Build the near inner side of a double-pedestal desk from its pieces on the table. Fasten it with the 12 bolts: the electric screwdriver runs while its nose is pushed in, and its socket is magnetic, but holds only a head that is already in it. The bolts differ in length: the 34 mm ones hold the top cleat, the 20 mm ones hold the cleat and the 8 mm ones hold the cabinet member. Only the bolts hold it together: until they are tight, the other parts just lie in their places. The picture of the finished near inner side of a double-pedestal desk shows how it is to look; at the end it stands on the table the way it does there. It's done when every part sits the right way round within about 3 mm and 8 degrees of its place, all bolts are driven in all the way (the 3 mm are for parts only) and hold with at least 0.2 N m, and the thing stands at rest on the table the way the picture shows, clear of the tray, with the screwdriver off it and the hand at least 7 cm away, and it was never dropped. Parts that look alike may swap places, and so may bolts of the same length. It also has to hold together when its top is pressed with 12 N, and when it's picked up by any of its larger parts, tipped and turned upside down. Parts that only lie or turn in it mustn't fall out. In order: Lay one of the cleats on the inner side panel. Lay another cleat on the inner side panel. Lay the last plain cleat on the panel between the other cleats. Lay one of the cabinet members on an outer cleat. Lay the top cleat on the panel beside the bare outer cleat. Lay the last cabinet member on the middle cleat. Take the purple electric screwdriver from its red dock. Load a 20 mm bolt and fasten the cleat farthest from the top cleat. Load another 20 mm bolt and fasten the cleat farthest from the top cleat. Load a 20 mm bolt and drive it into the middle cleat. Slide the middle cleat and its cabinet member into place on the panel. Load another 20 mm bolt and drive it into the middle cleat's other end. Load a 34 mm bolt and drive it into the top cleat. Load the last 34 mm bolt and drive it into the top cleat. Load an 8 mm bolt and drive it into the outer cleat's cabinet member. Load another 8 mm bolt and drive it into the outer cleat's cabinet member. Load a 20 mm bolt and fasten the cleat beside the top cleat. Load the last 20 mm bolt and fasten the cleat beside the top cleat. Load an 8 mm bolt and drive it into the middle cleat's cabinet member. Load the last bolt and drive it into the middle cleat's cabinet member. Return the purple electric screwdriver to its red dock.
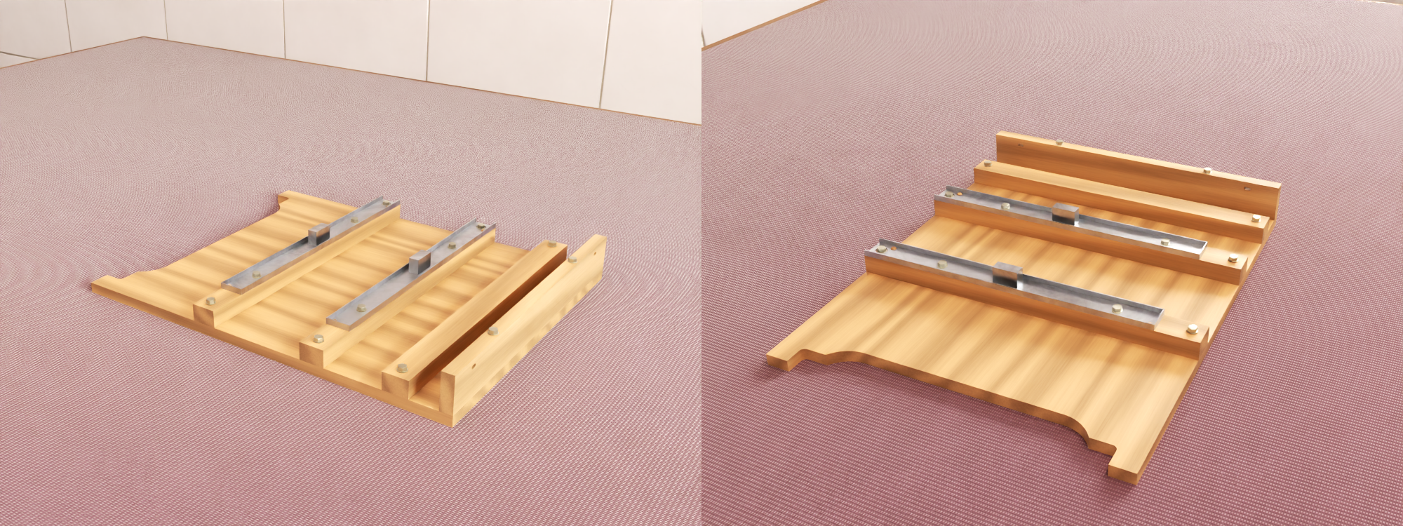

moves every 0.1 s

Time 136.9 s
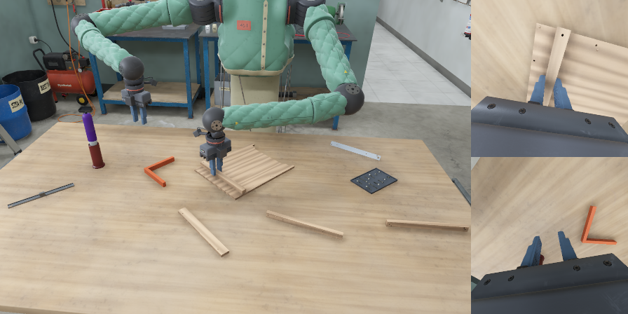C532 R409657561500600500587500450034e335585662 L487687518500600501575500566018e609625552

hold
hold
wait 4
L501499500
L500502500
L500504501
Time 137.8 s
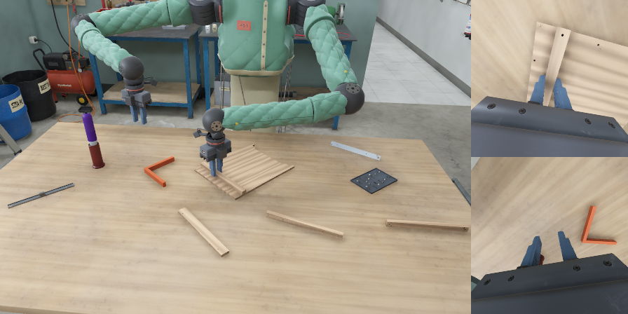C532 R409657561500600500587500450034e335585662 L487688518499600500575500566018e609624552

hold
hold
hold
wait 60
R504494499 L501501500
R507488497499500499507 L501501500500500500514
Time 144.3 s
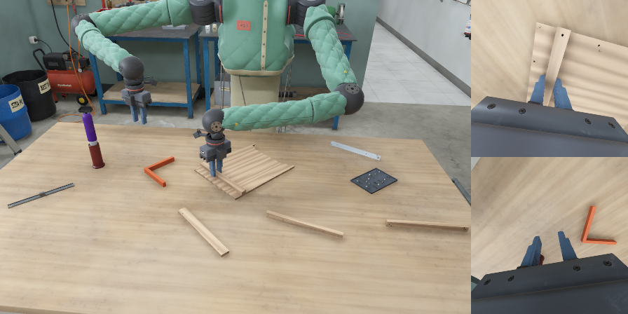C532 R410656561500600500587500450034e335585662 L486688518500600500575500566018e609625552

R512479495498500498500 L501500500500500500509
R516471492498500497500
R523461489498500496500
R527455487497500495500e504498477 L501497501
R530452486497500495500 L501494501e495499499
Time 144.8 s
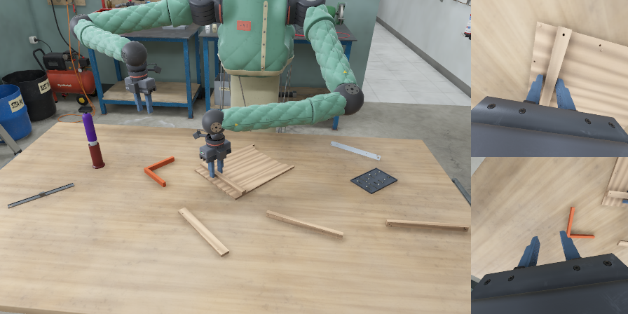C532 R419641556506600496586493450041e336584656 L486688518500600501575500566027e609625552

R531454485497500495500e507500472 L501491501
R535461482497500494500 L501483500
R539474480497500494500 L504483500500500500506
R544481476497500495500 L509475492500499500500
R549489474497500495500 L516474486500497500500
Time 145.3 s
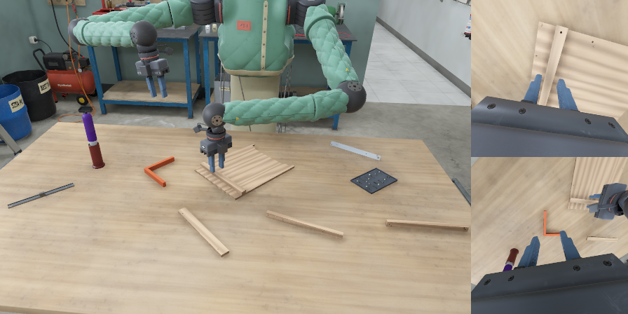C532 R435624547515598491585483451041e341585639 L487682517500600500575500566032e610622551

R551495474497500495500 L525476478500496500500
R552497474496500495500e524515454 L533479472500495500500e517486498
R553498473496500494500 L538484467500494500500
R553499472496501494500 L540487463500493500500
R553499472497501495500 L542493462500493500500
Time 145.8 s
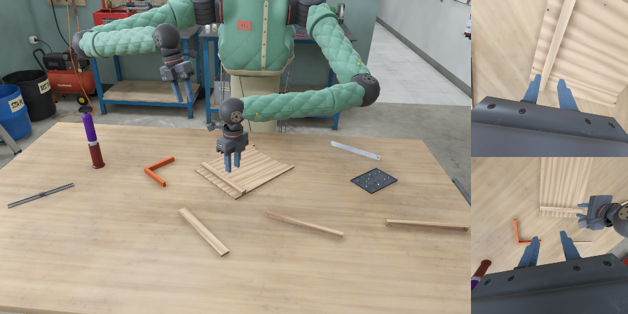C532 R464622531525596485583471452041e353593616 L504672501500600501568500573033e621615551

R552499471497500495500 L543496461500493500500e515493501
R552498472496500494500e534513459 L543499461500493500500
R551498473496500494500 L542498461500493500500
R551499473496500495500 L542497462499493500500
R550502473496500495500 L542498463499493500500e506494500
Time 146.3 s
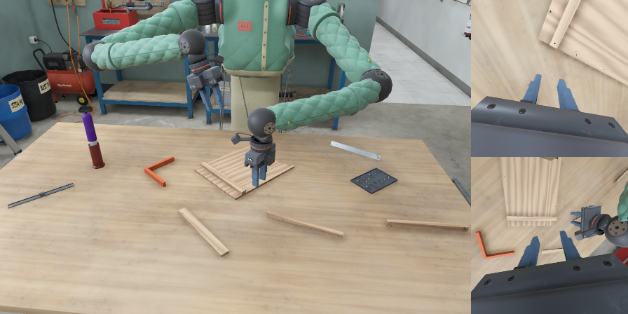C532 R491622515534592480580461454041e371599595 L526671480499600501558500581033e631611552

R550504473496500494500 L543500462499493500500
R549507474496501494500 L544500461500493500500
R543508477497501495500 L541504463500493500500
R536507481497500496500 L540506463499494500500
R525505487 L534511469499495499500e489500496
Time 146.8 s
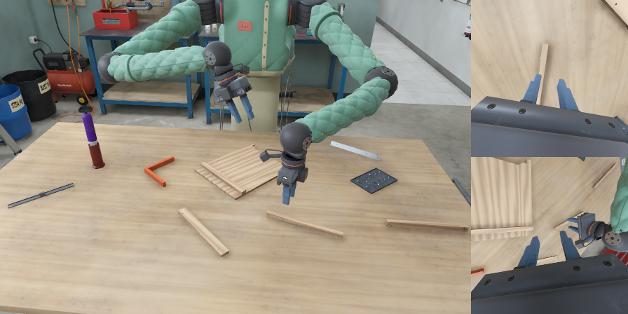C532 R515626502542588475576452456041e388606582 L548673459499600501547500588033e635609553

R516503492498500498500 L527514476500495499500
R507501497 L519515483
R501500500 L511514491499498500500
L504510496
L501506499
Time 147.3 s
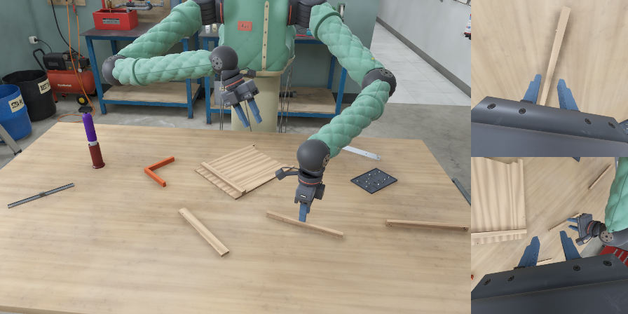C532 R519627499543586474575450457041e391607580 L557680451499600501543499590033e633610553

L500503501
hold
hold
hold
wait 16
L499498501500500500496
